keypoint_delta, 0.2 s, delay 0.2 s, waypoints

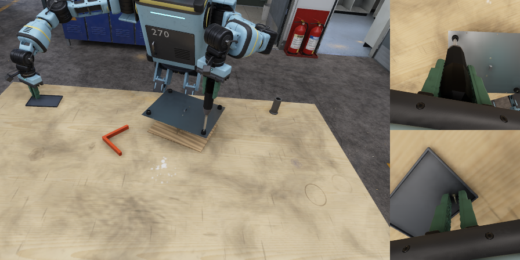R -734 821 1125, 0 100 0, -88 0 47, 13. L 106 526 823, 0 100 1, -82 0 57, 33. Base. Camera 837, 6 65 75, 100 -10 0

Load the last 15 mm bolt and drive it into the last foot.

R500502500500500500500500500 L500503500526500482472500520 B500500500
